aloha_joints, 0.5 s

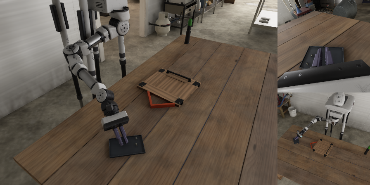R joints 105 79 -101 89 -142 22 46, 693 -564 37, 78 -44 -45, -49 -87 0, 11. Torso joints 568. Base. Camera 1024 -948 672, -44 67 -60, 83 56 0
[1.826, 1.374, -1.757, 1.548, -2.483, 0.376, 0.801, 0.10, 0.568, 0.000, 0.000, 0.000]

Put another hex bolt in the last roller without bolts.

[1.825, 1.375, -1.759, 1.545, -2.479, 0.374, 0.800, 0.10, 0.568, 0.000, 0.053, 0.001]
